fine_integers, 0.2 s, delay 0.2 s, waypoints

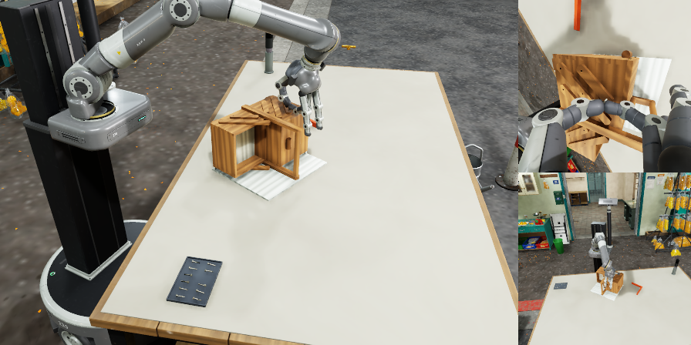R 591 324 200, -39 10 -92, 89 -23 -40, 0, tips 0 -13 158, 30 113 167, 0 8 160, -30 112 166. Base. Camera 1168 -934 855, -40 73 -55, 88 48 0
59144,32420,20020,-22117,-17099,3634,0,0,-1268,15788,3034,11266,16659,0,784,15971,-3034,11235,16649,0,0,0

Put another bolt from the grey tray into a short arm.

59107,32441,20046,-22117,-17099,3635,315,0,-1369,15776,3034,12066,16059,0,1234,15960,-3034,12035,16049,-1,0,8
